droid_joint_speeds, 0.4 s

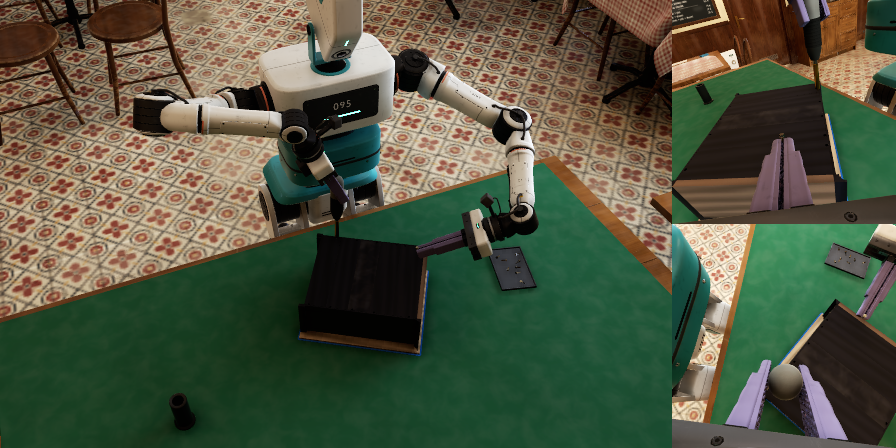R joints 136 47 -115 131 -52 57 161, 306 -71 1038, -1 41 -91, 100 1 0, 34. L joints 69 42 -80 71 -36 78 -100, 467 88 921, -31 -86 -40, -93 36 -8, 2. Torso joints 340. Base. Camera 1446 -502 2160, -66 24 -71, 36 93 -2

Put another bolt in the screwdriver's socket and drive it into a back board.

[0.00, 0.01, -0.01, 0.02, -0.02, -0.01, 0.01, 0.99, -0.25, -0.22, 0.11, -0.09, 0.27, -0.09, 0.02, 1.00, 0.003, 0.000, 0.000, 0.000]
